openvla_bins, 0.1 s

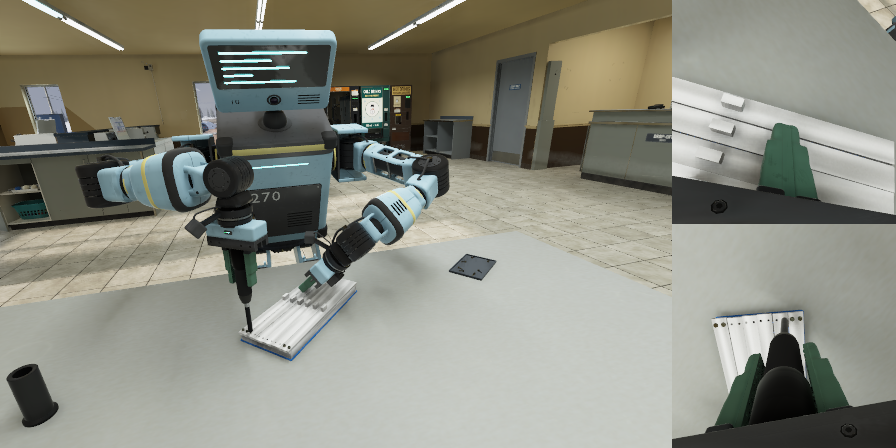R -190 110 668, 3 95 32, -93 -9 35, 34. L -83 165 866, -62 59 51, 42 -30 86, 0. Base. Camera 474, -4 -95 -32

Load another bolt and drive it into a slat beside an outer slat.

128 128 128 128 128 128 1 128 128 128 128 128 128 0 128 128 128
